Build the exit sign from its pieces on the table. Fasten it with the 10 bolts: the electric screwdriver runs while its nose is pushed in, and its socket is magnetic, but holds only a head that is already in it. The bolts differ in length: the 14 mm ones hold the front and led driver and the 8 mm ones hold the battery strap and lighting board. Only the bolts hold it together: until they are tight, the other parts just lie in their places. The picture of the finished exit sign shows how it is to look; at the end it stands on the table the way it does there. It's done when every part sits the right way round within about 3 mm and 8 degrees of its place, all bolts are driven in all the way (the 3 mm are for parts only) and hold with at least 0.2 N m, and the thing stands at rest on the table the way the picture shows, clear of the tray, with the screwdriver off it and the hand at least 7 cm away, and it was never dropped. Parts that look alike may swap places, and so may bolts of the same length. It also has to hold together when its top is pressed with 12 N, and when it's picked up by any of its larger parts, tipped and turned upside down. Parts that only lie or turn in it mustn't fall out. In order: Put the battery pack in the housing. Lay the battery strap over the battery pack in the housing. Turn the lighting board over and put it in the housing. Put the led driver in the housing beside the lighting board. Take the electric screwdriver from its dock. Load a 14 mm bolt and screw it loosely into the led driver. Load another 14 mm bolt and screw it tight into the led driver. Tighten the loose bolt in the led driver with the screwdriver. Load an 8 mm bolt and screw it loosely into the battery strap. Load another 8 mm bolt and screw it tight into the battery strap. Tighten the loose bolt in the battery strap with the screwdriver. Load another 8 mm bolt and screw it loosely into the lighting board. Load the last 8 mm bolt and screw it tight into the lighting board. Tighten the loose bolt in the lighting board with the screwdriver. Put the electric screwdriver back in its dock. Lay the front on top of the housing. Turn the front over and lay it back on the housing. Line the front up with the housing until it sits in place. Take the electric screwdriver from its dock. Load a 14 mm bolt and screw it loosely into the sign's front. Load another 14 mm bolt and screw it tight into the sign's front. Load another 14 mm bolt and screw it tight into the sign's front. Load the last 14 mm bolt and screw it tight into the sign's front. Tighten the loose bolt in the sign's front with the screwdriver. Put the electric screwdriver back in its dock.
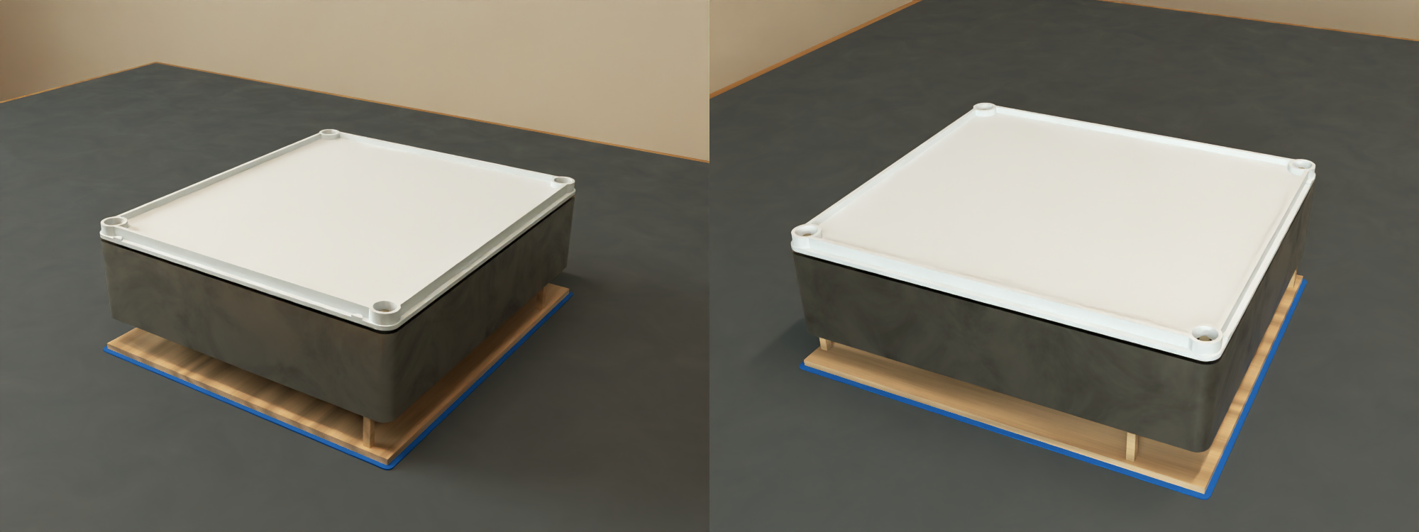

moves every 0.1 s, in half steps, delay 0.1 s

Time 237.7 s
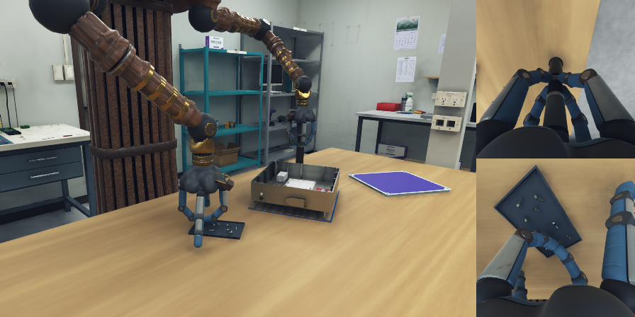C514 R477604466500600500400500499000t500493662i633500668m500507662r368500669e410465425 L580578645502600500400502499023t500521678i522500678m500478678r479500678e529439706

R498484500r499500499 L498498500t501474483m501531478
R498468500r501500501 L498494500t501474482
R498452500502504500500 L498482500t501473482
R500438502504508501500 L498468502t501473482
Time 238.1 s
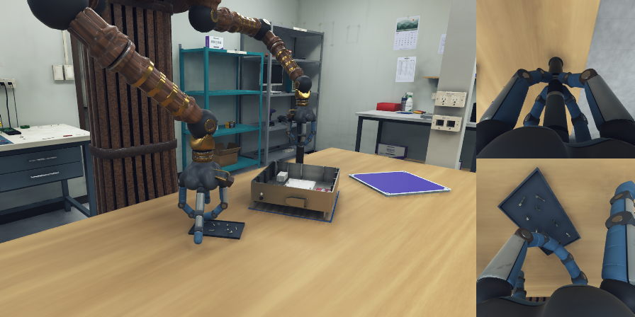C514 R477600466500600500400500499000t500493662i633500668m500507662r368500668e410462424 L580578645502600500400502499023t500521678i522500678m500479678r479500678e529439706

R501436504506516499500 L496450501t501473482
R501448508510528497500e477478491 L496434499t501474482r529503480e496452499
R501460508514540498500 L497418496t501474482
R503472506516548498500 L497406496t501473482
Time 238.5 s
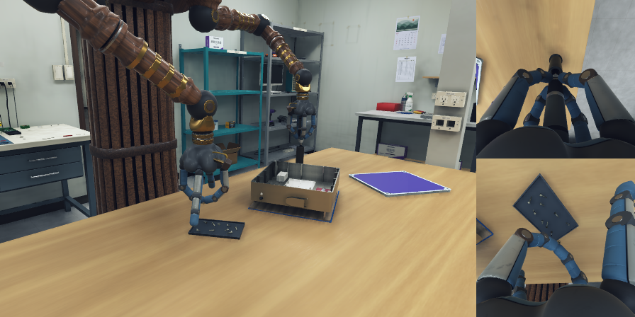C514 R478587467501600504401501512000t500493662i634500668m500507662r369500669e405455421 L580568645503600500400503499023t500521678i522500678m500478678r479500678e527431707

R505480509518552498500 L492408485500500502500t501473482e493436495
R505484511520554499500 L484422468496502503500t501473482
R505486511518554498500 L477444447493504505500t501473482
R504486513518554498500 L465466431491506509500t501473482e518490482
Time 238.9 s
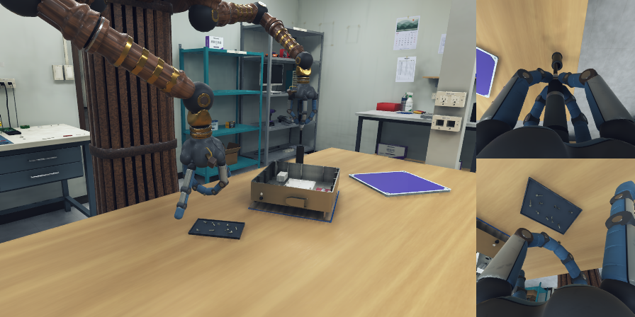C514 R480582470506598516413497550000t500493662i634500668m500507662r369500669e394459420 L579549641502600499400502499023t500521678i521501678m500479678r479500678e524417707

R505484511520554499500e451528502 L457478416489508509500t501473482
R507484511522554499500 L451484409489506509500t501473483
R505484511522554501500 L451484409489506509500t501473483
R502486512524554503500e459532507 L453484411489508509500t501473483e533516476
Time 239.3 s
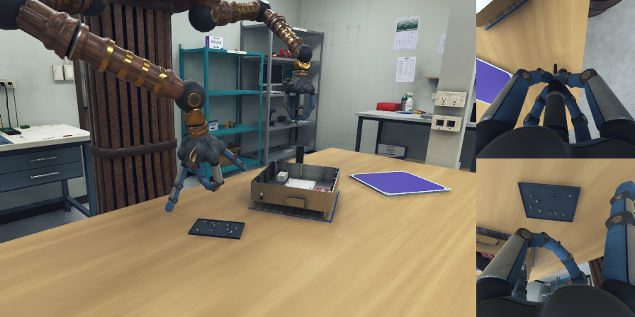C514 R482579473515595527441487580000t500493662i634500668m500507662r369500669e383465420 L570544623496600492400496504023t500521678i521501678m500479678r479500678e528416704

R503484510526552505500 L455480411489508509500t501473482m501531479
R505484511527552508500 L455482409489506509500t501473482
R507484511527550508500 L456484407489506509500t501473482e543522467
R508486513529550508500 L456486405489506507500t501473482
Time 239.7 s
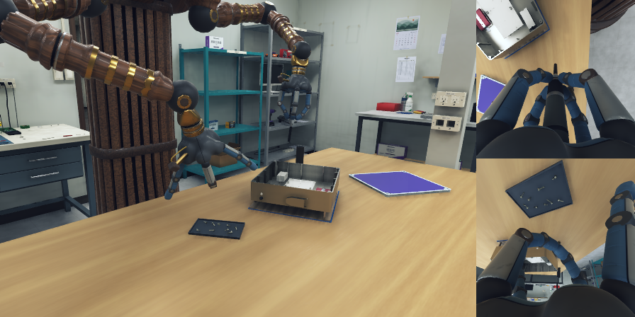C514 R484575475524590536479469593000t500493662i634500668m500507662r369500669e374472422 L560541603489598485401490510023t500521678i521501678m500479678r479501678e535420699

R507486511529548510500e472530512 L452488407489506507500t501473482e546528460
R504486513531546512500 L448490406487508508500t501473482
R505484511533546512500 L449490409487508508500t501473482e544532455
R505484511533546512500 L451490413489506509500t501473482
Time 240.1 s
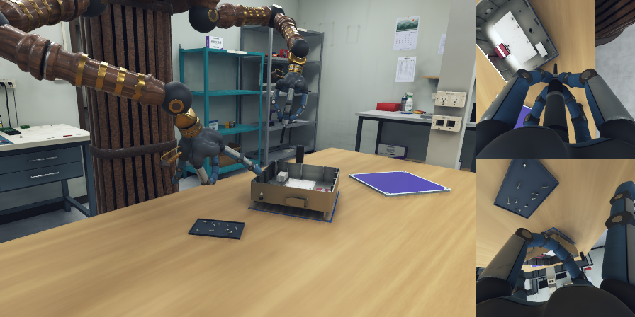C514 R486572478532584545517448584000t500493662i634500668m500507662r369500669e367478425 L550539582482596477402486516023t500521678i521501678m500479678r479501678e545426690

R505484509534544515500e476528517 L453488411489506509500t501473482
R505486509536544515500 L454488407487508506500t501473482
R507488511536542517500 L456488407489508507500t501473482e545536437
R506488515538540517500 L455488409489506509500t501473482
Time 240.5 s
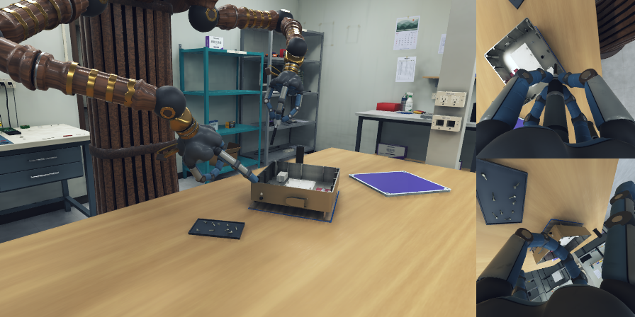C514 R488568481540575553549434556000t500493662i634500668m500507662r369500669e361484428 L540537561475592471404482523023t500521678i521501678m500479678r479501678e555433679

R506486515538538519500e488526513 L457488410487506508500t501473482e537536434
R504486515538538521500 L457492410487506506500t501473482
R504484513540536521500 L459488410489506507500t501473482
R504484513542534520500e490526517 L459482412489506509500t501473482e528534427
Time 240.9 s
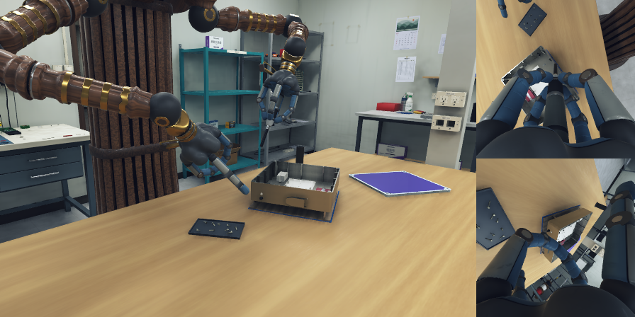C514 R490565484546565560572433518000t500493662i634500668m500507662r369500669e357490431 L531535540468588465407478529023t500521678i521501678m500479678r479501678e564441664

R506486513542534522500 L459480416489506507500t501473482
R506486513542532522500 L458482420489506505500t501473482i464503473
R506484515544530522500 L455484428491504505500t501473482e520524428
R504484515544530522500e489524519 L454488439t501473482r529503481
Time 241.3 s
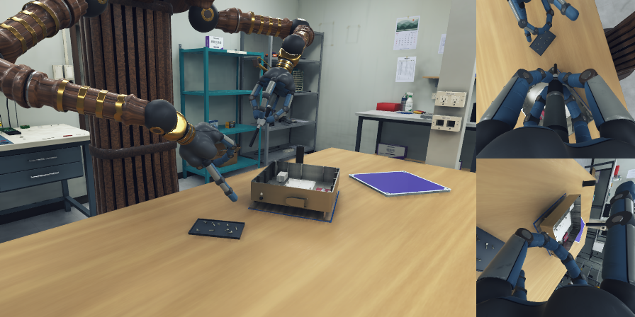C514 R492562487553554566582448477000t500493662i634500668m500507662r369500669e355494435 L522532521462583460410475536023t500521678i521501678m500479678r479501678e569448648

R504486513542530522500 L454490450t501473482
R504488513540528519500 L455488456498500500500t501473482
R502492512534524517500 L460494465t501473482
R503490506523516511500 L469492474t501473482m502531479
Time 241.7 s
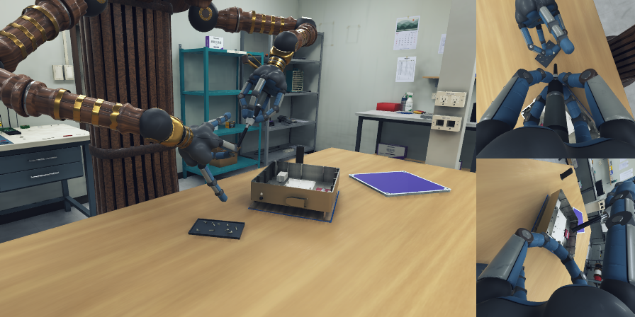C514 R494559490560542569580475446000t500493662i634500668m500507662r369500669e351499439 L512530508460582460411475537023t500521678i521501678m500479678r479501678e573448633

R501494504511508506500 L478494483t501473482
L487494492t501473482
L494496499498500500500t501473482
R498498502500500500500 Lt501473482
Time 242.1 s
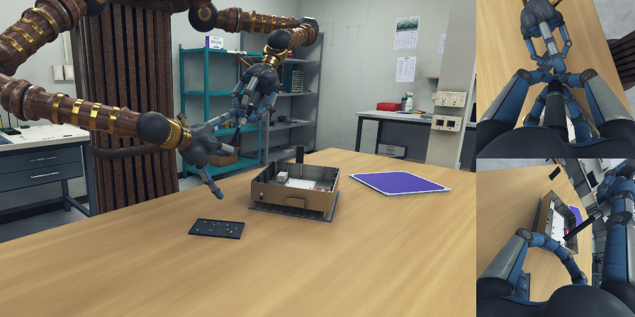C514 R494557490563538568576486437000t500493662i634500668m500507662r369500669e350501440 L507529503460582459410475537023t500521678i521501678m500479678r479501678e574449627

Lt501473482
Lt501473482
Lt501473482
Lt501473482
Lt501473482
Lt501473482
Lt501473482
Lt501473482
Lt501473482
Lt501473482
L498498502t501473482
L496502501500500498500t501473482
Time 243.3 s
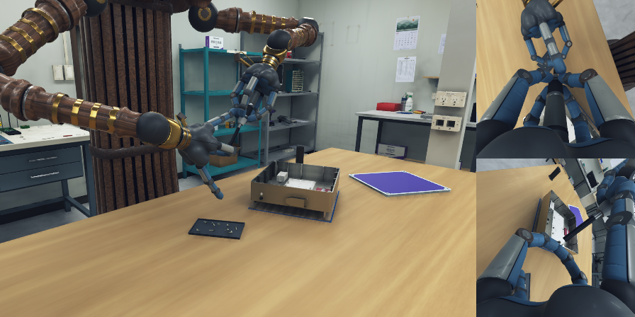C514 R494557490563538568576486437000t500493662i634500668m500507662r369500669e350501441 L507529503460582459411475537023t500521678i521501678m500479678r479501678e573449627

L494506499t501473482
L494506499502500498500t501473482
L494506499t501473482
L494504497t501473482
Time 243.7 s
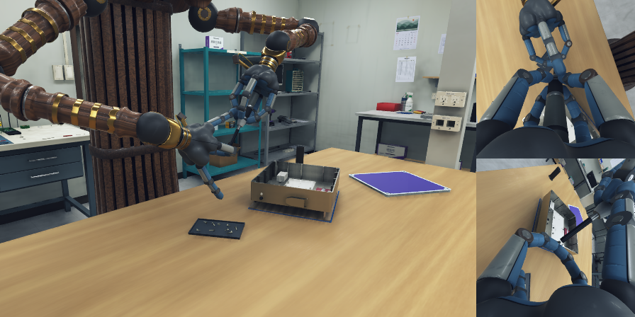C514 R494557490563538568576486437000t500493662i634500668m500507662r369500669e350501441 L506530503461582459410475537023t500521678i521501678m500479678r479501678e574449625

L496504497t501473482
Lt501473482
L500500502t501473482
L499498504t501473482
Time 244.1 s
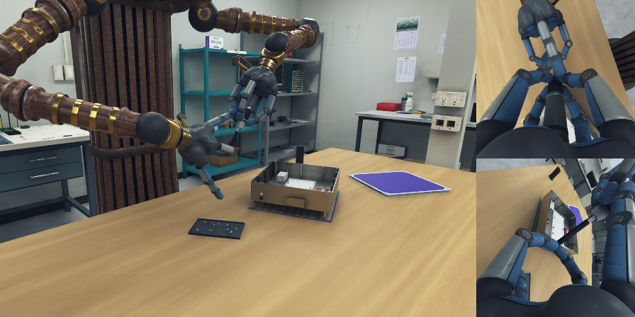C514 R494557490563537568576487437000t500493662i634500668m500507662r369500669e350501441 L505532502461583460410475537023t500521678i521501678m500479678r479501678e574450624

L499498504498502498500t501473482r529502481
L499496504495508495500t501473482
L499496504491516491500t501473482
L497496504489522489500t501473482e501492492
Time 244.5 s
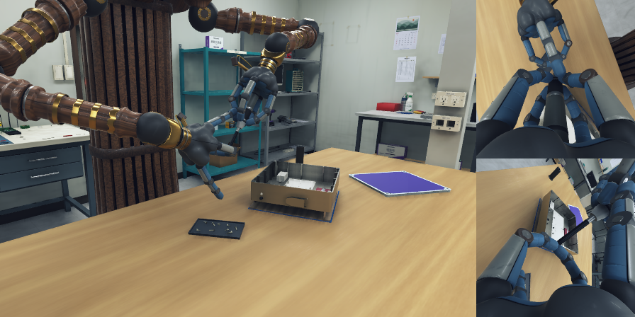C514 R494557490563538568576487437000t500493662i634500668m500507662r369500669e350501441 L506532502461582459411477540023t500521678i521501678m500479678r479501678e574451625

Re505496495 L496498501491518489500t501473482
Rm501498499 L496500499495512493500t501473482
L498498500497508496500t501473482
L499496504498506498500t501473482
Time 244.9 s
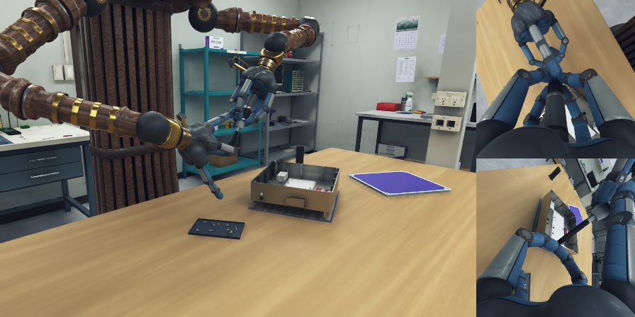C514 R494557490563538568576486437000t500493662i634500668m500507662r369500669e350500440 L505531502461583459416487552023t500521678i521501678m500479678r479501678e574449624

L499494504495512493500t501473482
L500496502489520489500t501473482
L498498500489520491500t501473482
L498502500493516493500t501473482
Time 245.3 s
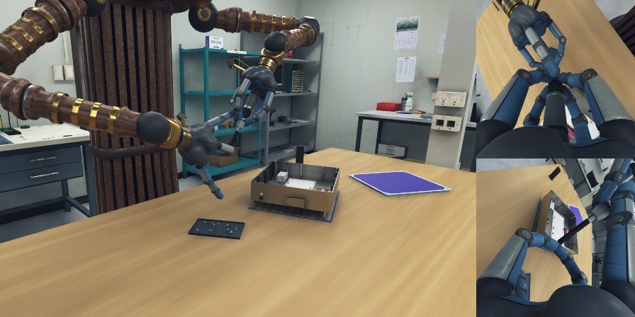C514 R494557490563538568576486437000t500493662i634500668m500507662r369500669e350500440 L506531502462583459421494561023t500521678i521501678m500479678r479501678e574449624

L496504499t501473482
L496506501498502498500t501473482
L496508501t501473482
L496508499500500500500t501473482
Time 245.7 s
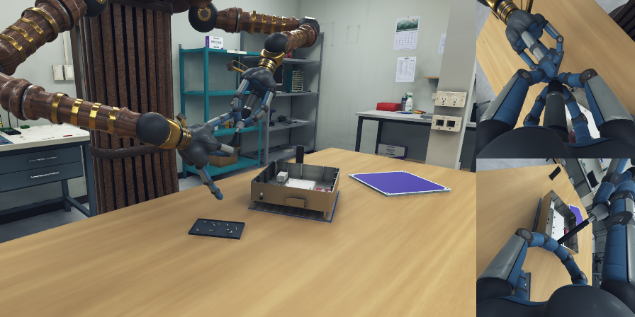C514 R494558490563538568576487437000t500493662i634500668m500507662r369500669e350500440 L505532502461582459426499567022t500521678i521501678m500479678r479501678e574449624

L496506499t501473482
Lt501473482
L499498504t501473482
L501490506t501473482
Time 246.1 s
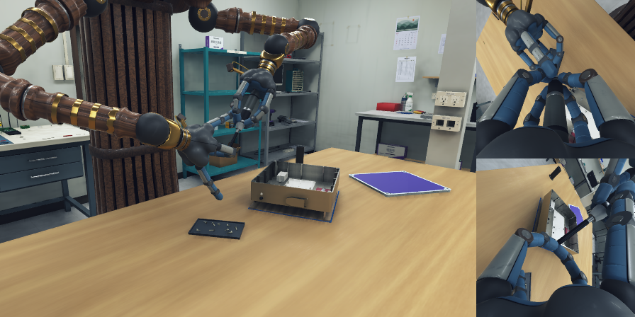C514 R494558490563538568576486437000t500493662i634500668m500507662r369500669e350500440 L505533502461582459426498567022t500521678i521501678m500479678r479501678e574450624

L503486508t501473482
L505482509t501473482
L505482507t501473482e501484504
L503484506t501473482
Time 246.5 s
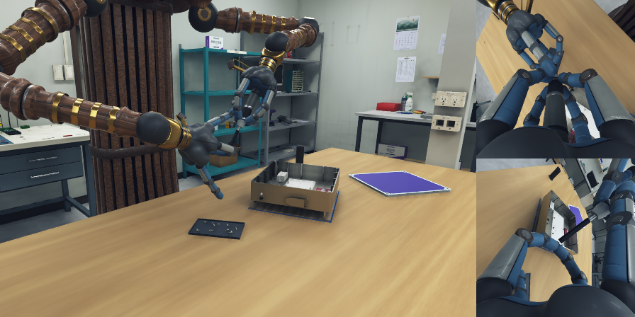C514 R494557490563538568576486437000t500493662i634500668m500507662r369500669e350500440 L506530503461582459426499567022t500521678i521501678m500479678r479501678e574449626

L501488504t501473482
Lt501473482
Lt501473482
Lt501473483
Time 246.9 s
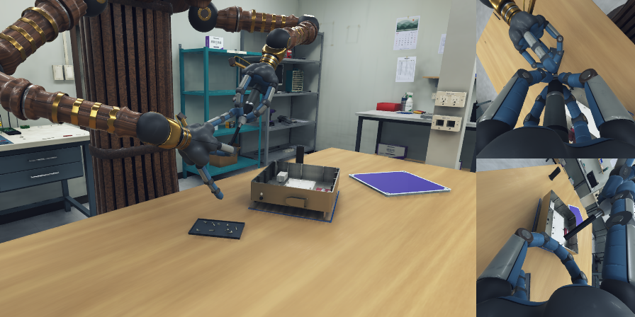C514 R494557490563538568576486437000t500493662i634500668m500507662r369500669e350500440 L507528504461582459426498567022t500521678i521501678m500479678r479501678e574447627

Lt501473483
Lt501473482
Lt501473482
Lt501473482
Lt501473482
Lt501473483
Lt501473483
Lt501473482
L498500502504494503500t501473482
L498502500507486507500t501473482
L498502500511478511500t501473482
L496502499512472514500t501473482
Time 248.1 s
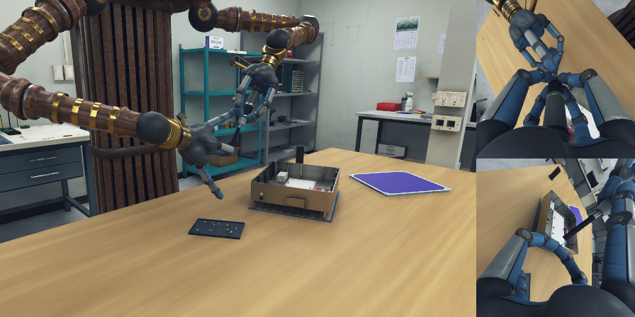C514 R494557490563538568576486437000t500493662i634500668m500507662r369500669e350500440 L507529504461583459423495563022t500521678i521501678m500479678r479501678e574447626

L496504499514470514500t501473483e501506492
L496504499514472514500t501473483
L494504497511478511500t501473482
L494504497507486507500t501473482
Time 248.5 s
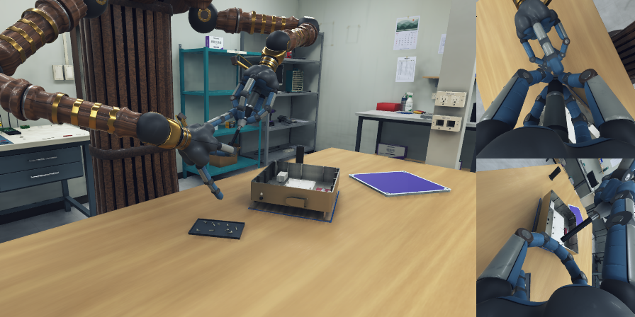C514 R494557490563538568576487437000t500493662i634500668m500507662r369500669e350501439 L506530503461583459412480544022t500520678i521501678m500479678r479501678e574449625

L494506499t501473482
L494504499500498500500t501473483
L496502499t501473483m501531479r529503481
L500500502t501473482
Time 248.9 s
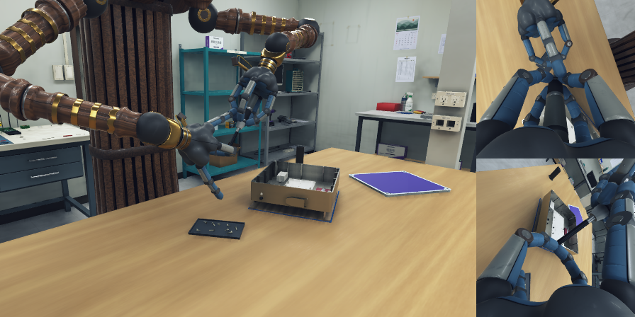C514 R494557490563538568576486437000t500493662i634500668m500507662r369500669e350501440 L505532502461582459410475537022t500520678i521501678m500479678r479501678e574450624

L499498504498502498500t501474483
L499494504496506497500t501474483e500492500
L499494504493514493500t501473482
L499496504489520489500t501473482
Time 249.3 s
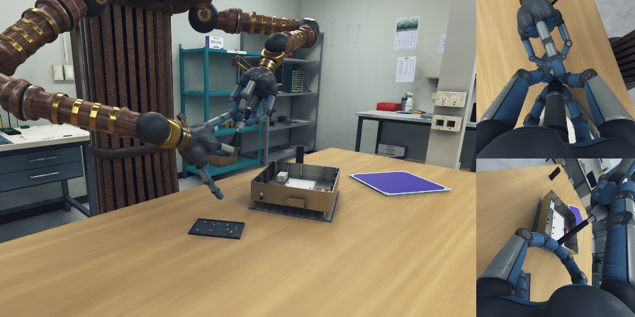C514 R494557490563537568576487437000t500493662i634500668m500507662r369500669e350500440 L506532502461582459411477539022t500521678i521501678m500479678r479501678e574450625

L498500502491520491500t501473482
L498500500493514493500t501473482
L498504498t501473482
L496506499498502498500t501473482
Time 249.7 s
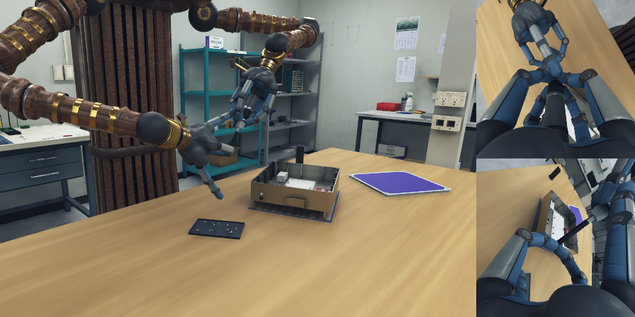C514 R494557490563538568576487437000t500493662i634500668m500507662r369500669e350500440 L506532502461582459416486552022t500521678i521501678m500479678r479501678e574449624

L496506499t501474483
L494508499t501474483
Lt501473482
L496502501t501473482
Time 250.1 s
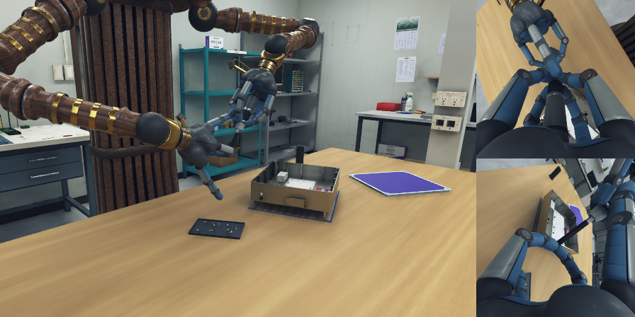C514 R494558490563538568576487437000t500493662i634500668m499507663r369500669e350500440 L505533502461582459416487553022t500521678i521501678m500479678r479501678e574450624

L497494504t501473482
L501486506t501473482m502531479
L505482509t501473483
L507480509t501473483
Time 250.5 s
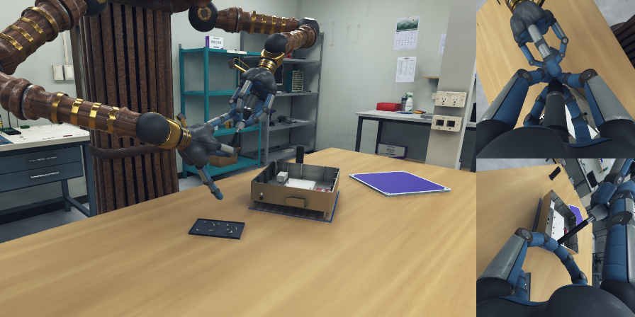C514 R494557490563538568576487437000t500492662i634500668m500508663r369500669e350500440 L506532502461582459416487553022t500520678i521501678m500479678r479501678e574450625

L507482509t501473482e501486506
Rm500496497 L503484506t501473482
Rm499498498 L499490504t501473482r529502481
Rm499498498 Lt501473482
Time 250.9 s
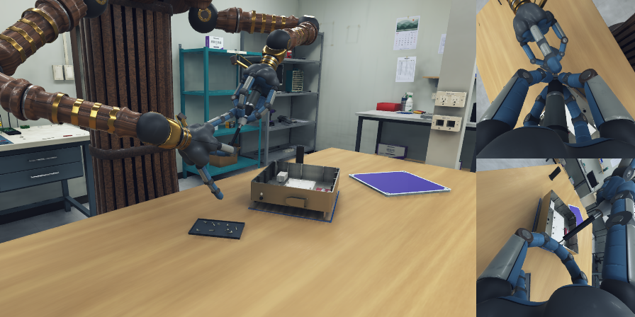C514 R494557490563538568576487437000t500493662i634500668m501507662r369500669e350501439 L507529504461582459416487553022t500520678i521501678m500479678r479501678e574447627

Lt501473482
Lt501473482
Lt501473482i464502473
L500496502t501473482
Lt501473482
